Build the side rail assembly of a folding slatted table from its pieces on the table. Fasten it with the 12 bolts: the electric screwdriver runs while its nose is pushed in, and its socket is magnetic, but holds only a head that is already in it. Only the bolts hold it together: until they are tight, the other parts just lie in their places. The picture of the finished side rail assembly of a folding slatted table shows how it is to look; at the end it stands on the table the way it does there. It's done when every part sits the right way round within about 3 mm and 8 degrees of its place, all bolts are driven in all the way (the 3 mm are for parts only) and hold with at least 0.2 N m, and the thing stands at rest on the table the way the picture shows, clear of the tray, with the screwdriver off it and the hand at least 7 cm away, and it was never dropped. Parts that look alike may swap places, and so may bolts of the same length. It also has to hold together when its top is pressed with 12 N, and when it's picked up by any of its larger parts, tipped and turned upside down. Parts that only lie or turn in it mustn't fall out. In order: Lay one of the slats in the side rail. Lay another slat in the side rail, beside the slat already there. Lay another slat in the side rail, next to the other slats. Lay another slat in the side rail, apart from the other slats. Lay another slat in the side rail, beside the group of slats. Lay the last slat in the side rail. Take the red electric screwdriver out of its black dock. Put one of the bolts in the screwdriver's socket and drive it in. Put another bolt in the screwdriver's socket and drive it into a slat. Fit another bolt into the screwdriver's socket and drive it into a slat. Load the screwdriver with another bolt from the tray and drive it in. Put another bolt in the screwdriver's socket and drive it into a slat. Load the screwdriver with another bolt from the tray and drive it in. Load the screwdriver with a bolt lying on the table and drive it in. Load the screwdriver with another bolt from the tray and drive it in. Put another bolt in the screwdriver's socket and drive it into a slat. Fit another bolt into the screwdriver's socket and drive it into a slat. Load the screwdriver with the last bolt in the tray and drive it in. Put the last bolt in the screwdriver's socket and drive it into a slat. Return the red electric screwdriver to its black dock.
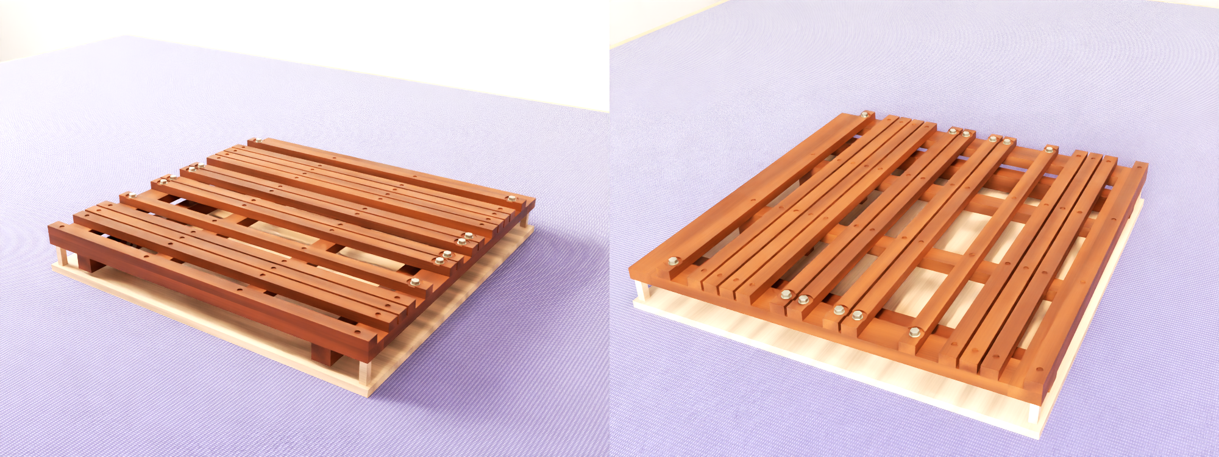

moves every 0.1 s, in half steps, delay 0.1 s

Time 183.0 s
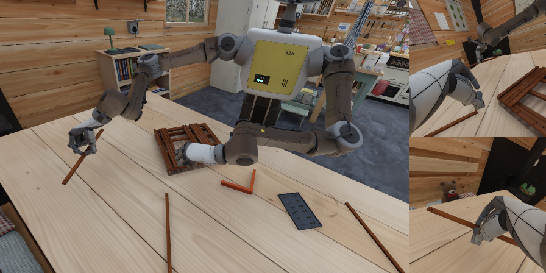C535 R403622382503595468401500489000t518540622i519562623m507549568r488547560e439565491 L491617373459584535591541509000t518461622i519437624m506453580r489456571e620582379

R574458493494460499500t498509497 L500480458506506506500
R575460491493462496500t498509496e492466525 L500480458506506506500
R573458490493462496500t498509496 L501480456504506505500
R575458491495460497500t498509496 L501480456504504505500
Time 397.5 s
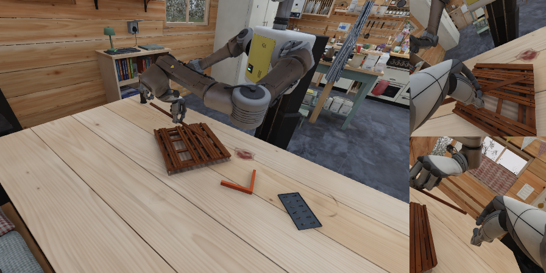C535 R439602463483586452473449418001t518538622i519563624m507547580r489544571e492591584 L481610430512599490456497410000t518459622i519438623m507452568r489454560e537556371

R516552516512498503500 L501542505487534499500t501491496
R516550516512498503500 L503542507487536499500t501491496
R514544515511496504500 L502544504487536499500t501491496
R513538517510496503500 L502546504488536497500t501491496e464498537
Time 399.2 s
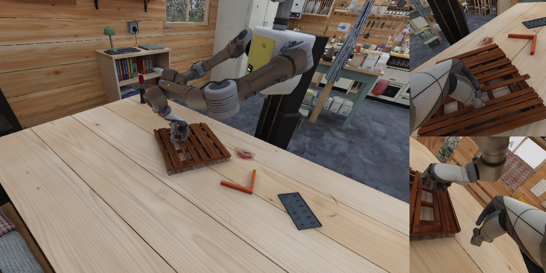C535 R445623473481591464478460411001t518538622i519563624m507547580r489544571e498596591 L481637430505594465413487452000t518459622i519438623m507452568r489454560e520560389

Lt501491496
Lt501491496
Lt501491496
L502498501t501491496
Lt501491496
Lt501491496
Lt501491496
Lt501491496
Lt501491496
Lt501491496
Lt501491496
Lt501491496
Lt501491496
Lt501491496
Lt501491496
Lt501491496
Lt501491496
Lt501491496
Lt501491496
Lt501491496
Lt501491496
Lt501491496
Lt501491496
Lt501491496
Lt501491496
Lt501491496
Lt501491496
Lt501491496
Lt501491496
Lt501491496
Lt501491496
Lt501491496
Lt501491496
Lt501491496
Lt501491496
Lt501491496
Lt501491496
Lt501491496
Lt501491496
Lt501491496
Lt501491496
Lt501491496
Lt501491496
Lt501491496
Lt501491496
Lt501491496
Lt501491496
Lt501491496
Lt501491496
Lt501491496
Lt501491496
Lt501491496
Lt501491496
Lt501491496
Lt501491496
L503500499t501491496
L501508498499498502500t501491496
L499514497t501491496
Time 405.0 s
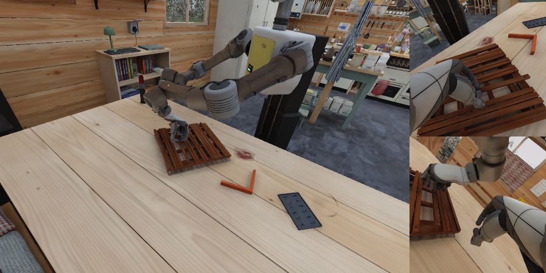C535 R445623473481591464478460411001t518538622i519563624m507547580r489544571e498596591 L481638430505594465413486452000t518459622i519438623m507452568r489454560e520561389

L500514500t501491496
L502512501t501491496
L502510501t501491496
L503508499t501491496
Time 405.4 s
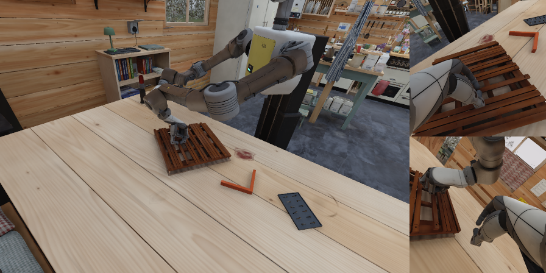C535 R445623473481591464478460411001t518538622i519563624m507547580r489544571e498596591 L480641430504593465414486452000t518459622i519438623m507452568r489454560e520562390

L503504499t501491496
L500504500t501491496
L501502498t501491496
L503502499t501491496
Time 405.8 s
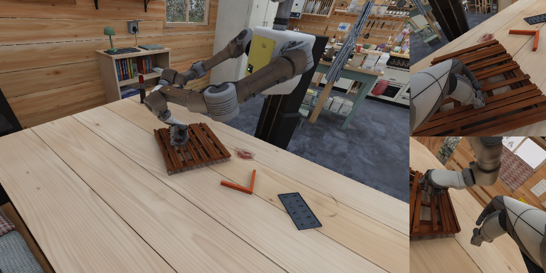C535 R445623473481591464478460411001t518538622i519563624m507547580r489544571e498596591 L480643430504593465414486452000t518459622i519438623m507452568r489454560e520563391

Lt501491496
Lt501491496
L501500503
hold
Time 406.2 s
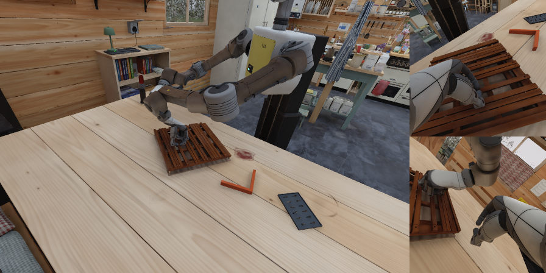C535 R445623473481591464478460411001t518538622i519563624m507547580r489544571e498596591 L480643430504593465414486452000t518459622i519438623m507452568r489454560e521564391

hold
hold
hold
L503498499
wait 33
Lt501493497i501506497
Lt500497499i500502499
Lt500501500i500499500
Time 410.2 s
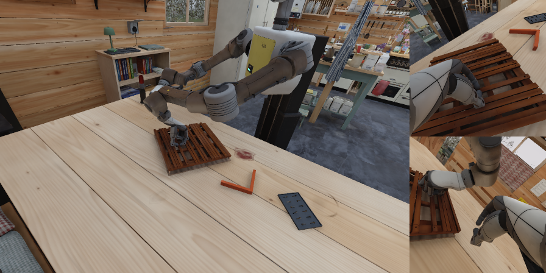C535 R445623473481591464478460411001t518538622i519563624m507547580r489544571e498596591 L480643430504593465414486452000t518459622i519438623m507452568r489454560e520564391

hold
Lt500501500i500499500
Lt500502500i500499500
Lt500503500i500498500
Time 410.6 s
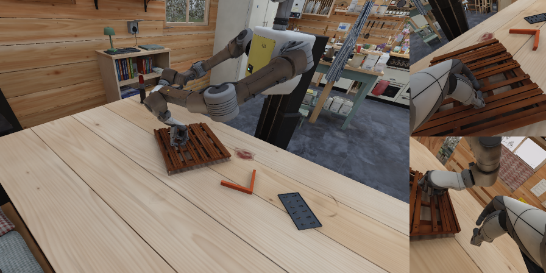C535 R445623473481591464478460411001t518538622i519563624m507547580r489544571e498596591 L480643430504593465414486452000t518460622i519437623m507452568r489454560e520564391

Lm500500501r500501501
Lt500502500m500501506r500502505
Li499499500r500501506
L502496501t500502500i499499500m500501506r500501506
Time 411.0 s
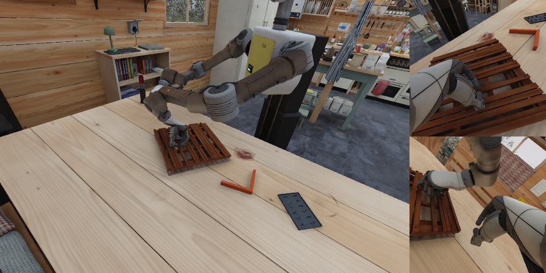C535 R445623473481591464478460411001t518538622i519563624m507547580r489544571e498596591 L480643430504593465414486452003t517463622i519435623m507453572r489455563e520564391

Lt499502500i499498500
Lm499500504r500501503
L503496499m499500503r500501503
L503492499t500501500m500500503
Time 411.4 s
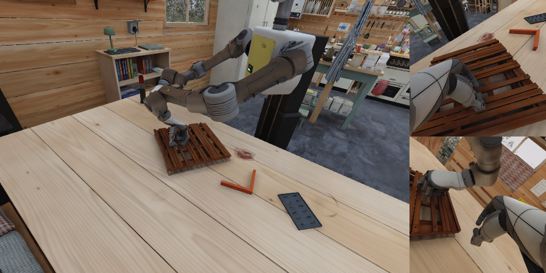C535 R445623473481591464478460411001t518538622i519563624m507547580r489544571e498596591 L480643430504593465414486452005t517465622i518434623m507453576r489456568e520564391

L503486499m500500502r500500502
L503482499
L503486499m500500501
hold
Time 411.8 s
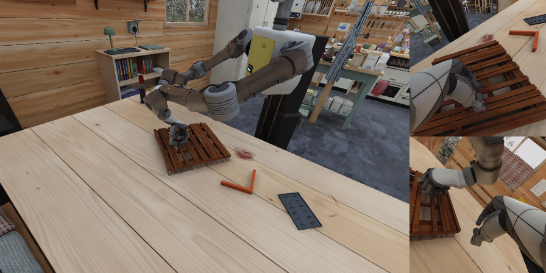C535 R445623473481591464478460411001t518538622i519563624m507547580r489544571e498596591 L480641430504593465414486452006t517466622i518433623m507453579r489457571e521562390

hold
L502498501
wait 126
R502498501 L503496499
R496492514498500499500 L503480499500498500500
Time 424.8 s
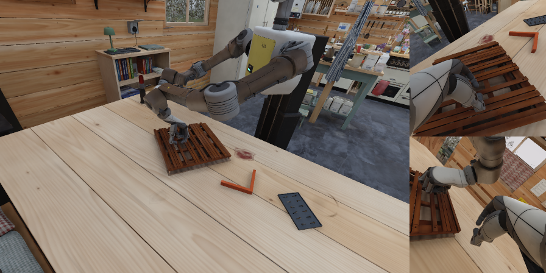C535 R445623473481591464478460411001t518538622i519563624m507547580r489544571e498596591 L480640430504593465414486452006t517466622i518433623m507454580r489457571e521562390

R491484530497500498500 L501460498500496500500
R485476545494502494500 L503448495501486503500
R481472556487502490500 L504448489502476504500e513468470
R476468563481504484500 L506454482503468507500
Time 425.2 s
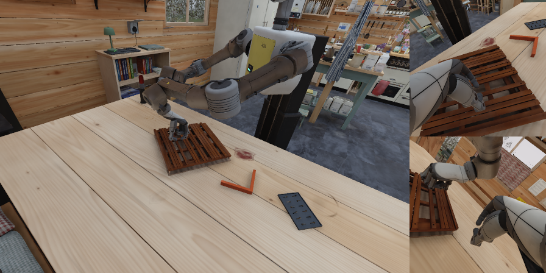C535 R443619479483591461476458413001t518538622i519563624m507547580r489544571e498590599 L481632429506594465418485446006t517466622i518433623m507454580r489457571e522557385

R475468565478504482500 L505460480503462507500
R476468563477506479500 L507466476503462507500
R476468563476506478500e507458544 L508470472505462508500
R476468560476506478500 L509472470505462508500
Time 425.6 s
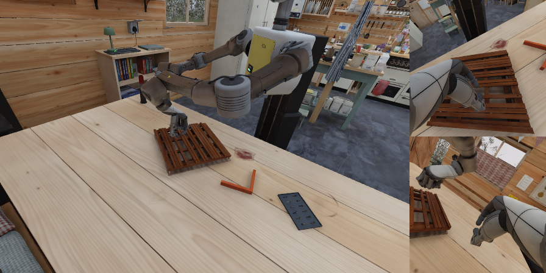C535 R437612492494585447466448421001t518538622i519563624m507547580r489544571e499580611 L482624425509595469436482426006t517466622i518433623m507454580r489457571e530552376

R477466558476506478500 L510472468503462507500i500499500
R477468558476506478500 L510474468503462507500
R478468559473506479500 L508474467503462507500
R479468558473504479500 L511476467503462507500
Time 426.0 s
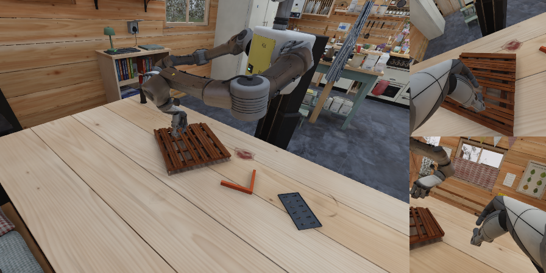C535 R432606505503574433455441433001t518538622i519563624m507547580r489544571e504581616 L483619418512596474460481410007t517466622i518432623m507453580r489457571e539548367

R479468558476504478500 L511476467505462508500
R479468558476504478500 L511476467504462509500
R478470559476506478500 L510476468503462507500e546478469
R478470559476506478500e510512499 L510476468503462507500
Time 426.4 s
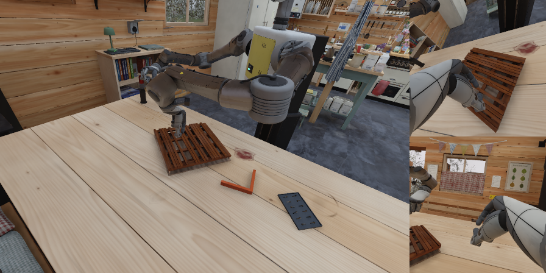C535 R427598517510559420443438446001t518538622i519563624m507547580r489544571e509587618 L485614411513597480488482402007t517466622i518432623m507453580r489457571e551544360

R478470559476506478500 L508476467503462507500
R478468559475504480500 L511476467504462509500
R479472558476504478500 L513480466504462509500
R479468558476506478500 L512476465502462508500
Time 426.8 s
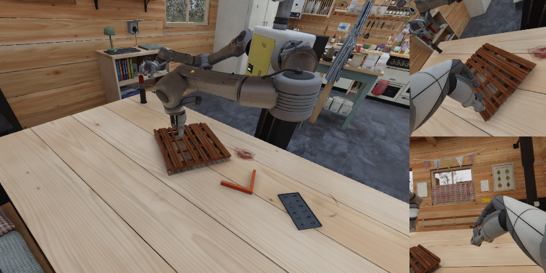C535 R423592528514545412432439458001t518538622i519563624m507547580r489544571e511588618 L486610406513598485513483402007t517466622i518432623m507453580r489457571e559539355

R479470558475506480500e502502501 L511476467503464507500
R478472559475506480500 L512474468503464507500
R478472559475506480500e501516487 L511474469505462508500
R479472558476506478500e502522480 L511476469504462509500
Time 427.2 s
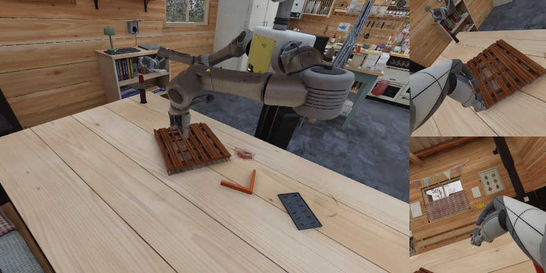C535 R417584541516523404421445474001t518538622i519563624m507547580r489544571e512589618 L488604398511599491543487411007t517466622i518432623m507453580r489457571e574533351

R479472558476506478500e501524479 L512476468502462508500
R479470558475506480500 L511476467502462508500
R479472558475506480500e498510487 L510476468503462507500
R479476562476506481500e495508485 L511476469503462507500
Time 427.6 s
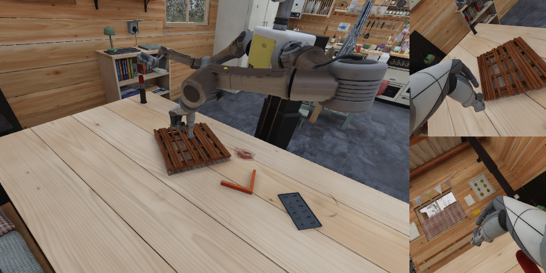C535 R412578554514503401412455486001t518538622i519563624m507547580r489544571e513593616 L490599391507600496568492427007t517466622i518432623m507453580r489457571e586527349

R479486562478506482500 L511474469504462509500
R483504553484504488500 L511472469504464509500
R486520538491502492500 L512470468503466507500
R492524521 L510474471501476505500
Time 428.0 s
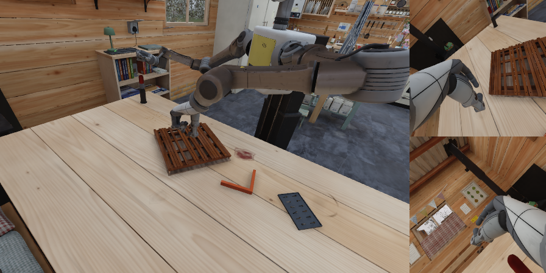C535 R408576565510489401407463494001t518538622i519563624m507547580r489544571e512593614 L492594385503600499583497445007t517466622i518432623m507453580r489457571e594522349

R498518508 L508480479501486503500
R502512501 L505486487
R503510499 L503490490500496500500
R503506499 L504492493
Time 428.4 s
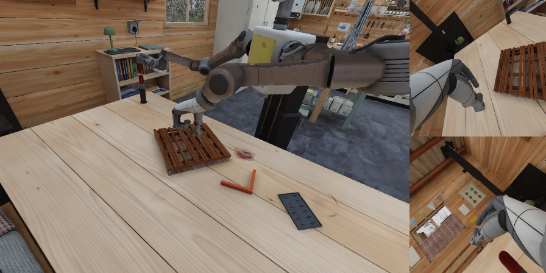C535 R406580568510487401407465495001t518538622i519563624m507547580r489544571e511594612 L493590380501600500590500456007t517466622i518432623m507453580r489457571e599518350

R504502500 L503494495
R504500500 L504496498
hold
L503498499
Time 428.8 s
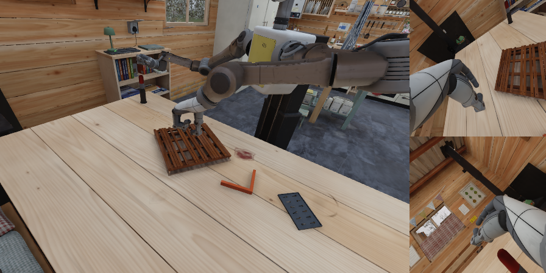C535 R407581568510487401407465495001t518538622i519563624m507547580r489544571e511594612 L493589379501600500590500457007t517466622i518432623m507453580r489457571e599518350

hold
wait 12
Rt500501500i500501500
Rt502511501i501506499m499502506r500500502
Rt505530500i502512497m498511521r499501510
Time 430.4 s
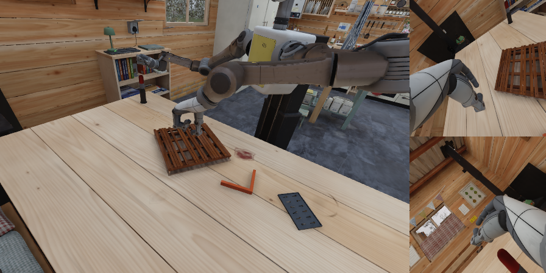C535 R407581568510488401407465495000t518539622i519564624m507547580r489544572e511594612 L493589379501600500590500457007t517466622i518432623m507453580r489457571e600518350

Rt508546493i503517493m498524531r498513527
Rt508542488i504515493m499534527r497531536
Ri502509493m499527517r498532527
Ri502501496m501515508r499527514
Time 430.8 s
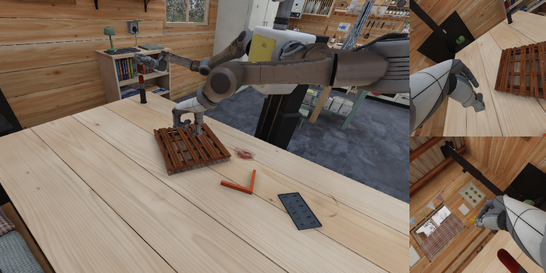C535 R406581568510488401407465495000t524576622i522587618m505570612r487556600e511594612 L493589379501600500590500457007t517466622i518432623m507453580r489457571e600518350

Rt503513491i501495497m500510504r499514505
Ri501494498
Rt502508493
Rt502509493r500501500
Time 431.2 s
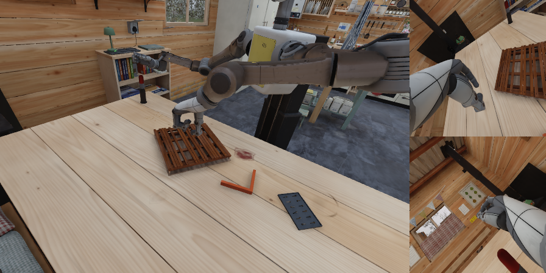C535 R407581568510488401407465495000t526585619i525596615m505590620r485584615e511594612 L493589379501600500590500457007t517466622i518432623m507453580r489457571e600518350

R503500499t502508493
R505500487t502507494i500492499
R506498474t502509492
R506498466
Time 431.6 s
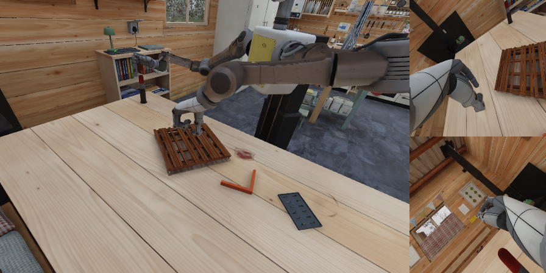C535 R407582565510488401407465495000t526585619i525596615m505590620r486585615e512595612 L493589379501600500590499457007t517466622i518432623m507453580r489457571e600518350

R507500465498502499500t502509493
R508504456
R507510446t502510492
R505518445t502508493e496514479
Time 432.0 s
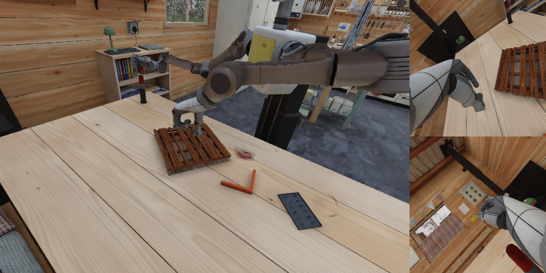C535 R408582557509487401406465496000t526585619i525596615m505590620r486585615e513598610 L493589379501600500590500457007t517466622i518432623m507453580r489457571e599518350

R505524449t502509493
R504528463
R504534474t502508493
R502536485t502510491
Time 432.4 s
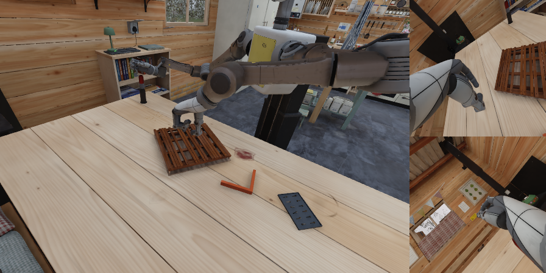C535 R409589547509487401406465496000t526585619i525596615m505590620r486585615e513602604 L493589379501600500590500457007t517466622i518432623m507453580r489457571e599518350

R502538492
R502538497t502508494
R503538499t502510492
R502536501t502507494
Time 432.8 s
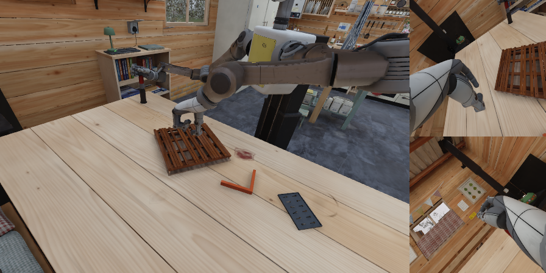C535 R409598545509487401406465496000t526585619i525596615m505590620r486585615e513605600 L493589379501600500590500457007t517466622i518432623m507453580r489457571e600518350

R502532501t502508493
R502524501
R503520499
R504514500t502509493
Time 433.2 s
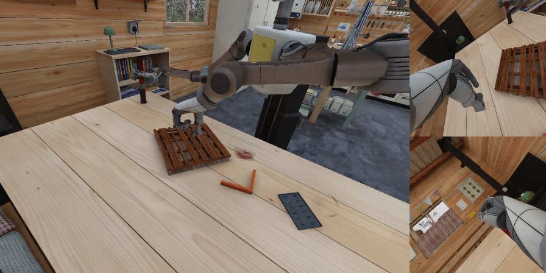C535 R408604546509487401406465496000t526585619i525596615m505590620r486585615e512606597 L493589379501600500590500457007t517466622i518432623m507453580r489457571e600518350

R502508501t503511491
R502504501t503512490
hold
Rt503513488i500487497m500496498r500496498
Rt503511490i500477491m500485491r501486492
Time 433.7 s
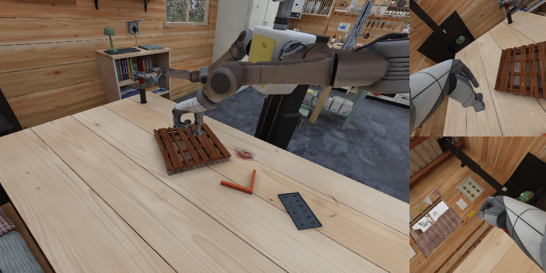C535 R409605546509488401407465496000t526586618i525596615m505590620r486584614e512606597 L493589379501600500590500457007t517466622i518432623m507453580r489457571e599518350

Rt502510491m500485491r501486491
Ri499479492m500486490r501487490
Rm500488489r500489489
Rm500490489r500490489
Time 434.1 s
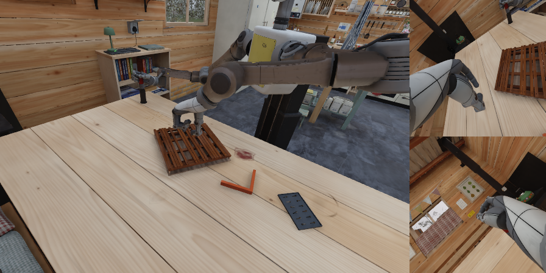C535 R409605546509487401406465496000t525582621i525591613m505572608r487567603e512606597 L493589379501600500590500457007t517466622i518432623m507453580r489457571e599518350

Ri500493499m500492488r500492488
Ri500495500m501493488r500493488
Rm501493487r500493488
Rm500493487r500494487
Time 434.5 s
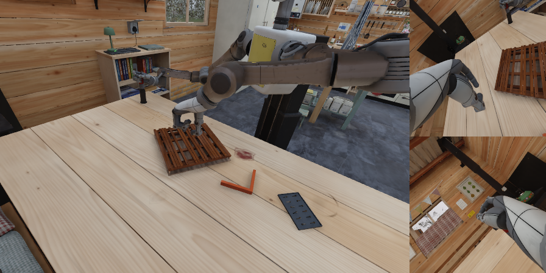C535 R409605546509487401406465496000t525583620i525593614m505561594r487557588e512606597 L493589379501600500590500457007t517466622i518432623m507453580r489457571e599518350

Ri500492495m500495492r501500500
Ri500491494m500500499r500500499
Rm500500499r500500499
Ri500489496r499500498
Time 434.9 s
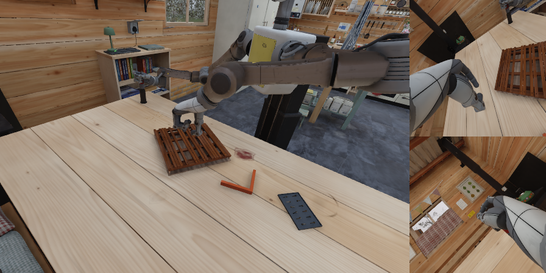C535 R409605545509487401406465496000t525584619i525594612m506556586r488553584e512606597 L493589379501600500590500457007t517466622i518432623m507453580r489457571e600518350

Ri500488496r500499498
Rm500499497
hold
R502496501r500499497
R502492501m500499497
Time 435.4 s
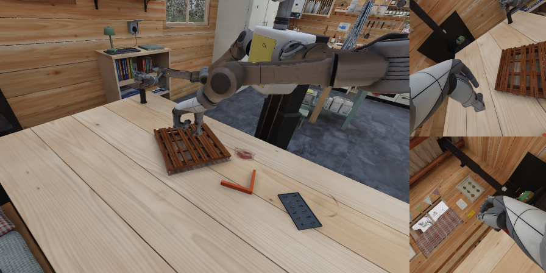C535 R409605545509487401406465496000t525584619i525593611m506556586r487552584e512606597 L493589379501600500590500457007t517466622i518432623m507453580r489457571e599518350

R503482502e497494510
R503470502m500499497r500499497
R503454502
R503440499
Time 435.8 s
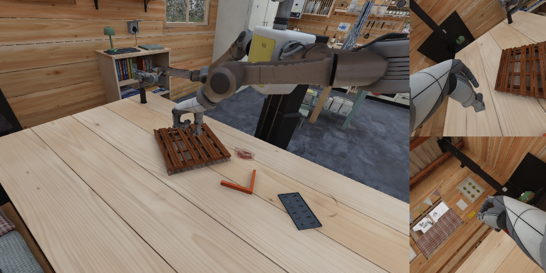C535 R409600546509486401406465496000t525584619i525593611m506555586r487551583e513605600 L493589379501600500590500457007t517466622i518432623m507453580r489457571e600518350

R503428499502500501500m500499497r500499497
R503424499
R503424502e496478530
R501430503m500499497
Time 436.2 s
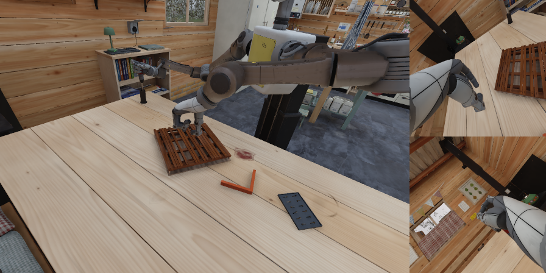C535 R409585545509487401406465496000t525584619i525593611m506555585r487550582e514602606 L493589379501600500590500457007t517466622i518432623m507453580r489457571e600518350

R502444501r500499497
R503458499
R504476500m500499497
hold
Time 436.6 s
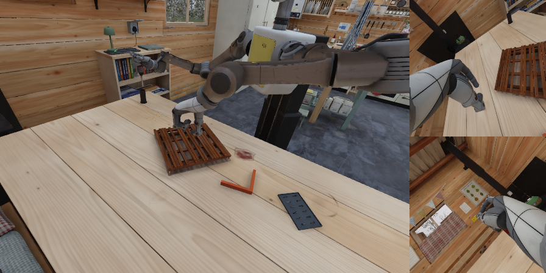C535 R409576545509487401406465496000t525584619i525593611m506554585r487550582e513599609 L493589379501600500590500457007t517466622i518432623m507453580r489457571e600518350

R502496501r500499497
hold
hold
Rm500499497
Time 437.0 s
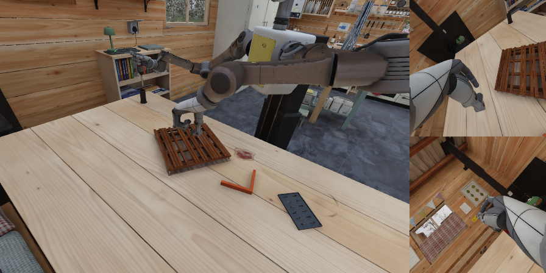C535 R409576545509487401406465496000t525584619i525593611m506554585r487549582e513599609 L493589379501600500590500457007t517466622i518432623m507453580r489457571e600518350

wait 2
R503498502502500501500
Rr500499497
hold
R503496499
hold
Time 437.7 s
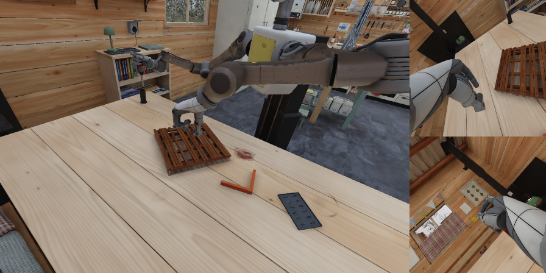C535 R409576546509487401406465496000t525584619i525593611m506554585r487549581e513599609 L493589379501600500590500457007t517466622i518432623m507453580r489457571e600518350

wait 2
Rr500499497
hold
Rm500499497
hold
